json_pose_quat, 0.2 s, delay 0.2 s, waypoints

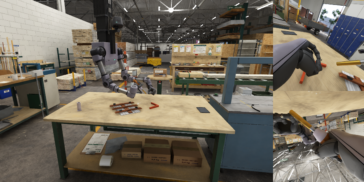R 460 38 1033, 36 79 49, -65 59 -48, 0, tips 35 63 104, 21 37 68, 5 36 68, -11 32 64, -25 29 62. L 548 73 890, -6 -86 -51, -98 15 -13, 0, tips 16 -41 108, 21 -52 109, 5 -44 68, -11 -41 61, -27 -39 55. Base. Camera 1084 -1553 1384, -39 88 -26, 92 40 0
{"right": {"position": [0.460, 0.038, 1.033], "rotation": [0.828, -0.384, 0.328, 0.242], "gripper": 0.000, "thumb": [0.035, 0.063, 0.104], "index": [0.021, 0.037, 0.068], "middle": [0.005, 0.036, 0.068], "ring": [-0.011, 0.032, 0.064], "little": [-0.025, 0.029, 0.062]}, "left": {"position": [0.548, 0.073, 0.890], "rotation": [0.337, 0.540, -0.679, 0.365], "gripper": 0.000, "thumb": [0.016, -0.041, 0.108], "index": [0.021, -0.052, 0.109], "middle": [0.005, -0.044, 0.068], "ring": [-0.011, -0.041, 0.061], "little": [-0.027, -0.039, 0.055]}, "base": [0.000, 0.000, 0.000]}

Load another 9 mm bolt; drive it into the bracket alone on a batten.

{"right": {"position": [0.461, 0.039, 1.034], "rotation": [0.825, -0.388, 0.331, 0.241], "thumb": [0.034, 0.065, 0.102], "index": [0.021, 0.047, 0.057], "middle": [0.008, 0.046, 0.058], "ring": [-0.010, 0.043, 0.052], "little": [-0.026, 0.040, 0.046]}, "left": {"position": [0.529, 0.033, 0.882], "rotation": [0.373, 0.498, -0.670, 0.404], "gripper": 0.001, "thumb": [0.017, -0.043, 0.107], "index": [0.021, -0.049, 0.107], "middle": [0.005, -0.043, 0.068], "ring": [-0.012, -0.041, 0.060], "little": [-0.027, -0.039, 0.054]}, "base": [0.000, 0.000, -0.001]}
